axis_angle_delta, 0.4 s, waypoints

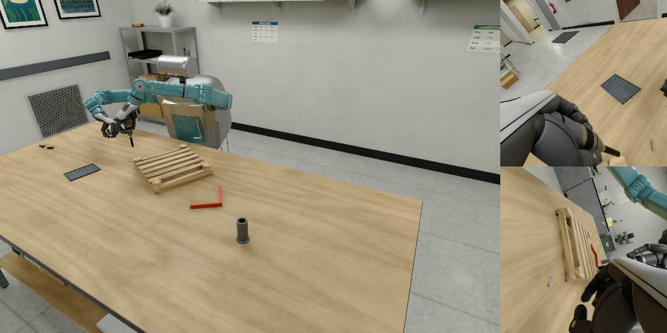R 560 -236 120, 44 17 -88, -3 98 17, 0, tips 18 36 106, 18 59 108, 7 43 72. L 618 -41 222, -20 -11 -97, -88 46 13, 25, tips 16 -26 124, 23 -66 124, 6 -66 123. Base. Camera 1680 975 761, -82 -31 -49, -34 94 -2

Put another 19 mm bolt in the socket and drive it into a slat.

right position: 6.3 -2.1 -1.2; rotation: 0.35 0.36 -0.86 26.3; gripper: 0.0; thumb: 0.0 0.0 0.0; index: 0.0 0.0 0.0; middle: 0.0 0.0 0.2
left position: 1.9 2.8 -2.6; rotation: 0.74 -0.67 0.12 12.0; gripper: 1.0; thumb: 0.2 -3.3 -1.3; index: -0.1 1.5 -0.5; middle: 0.0 1.4 -0.7
